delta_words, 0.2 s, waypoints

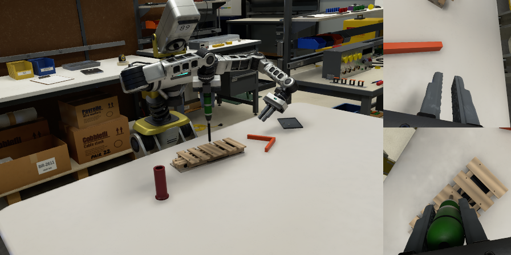R 40 414 1418, 1 97 26, 100 0 -5, 31. L 303 559 1622, -70 66 -27, -56 -27 78, 14. Base. Camera 1398, -2 34 94, 100 7 0

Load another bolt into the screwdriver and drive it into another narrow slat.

R right 0 tipaway 0 close 10 L right 21 down 3 away 11 tipaway 5 ccw 6 tipright 5 B500500500
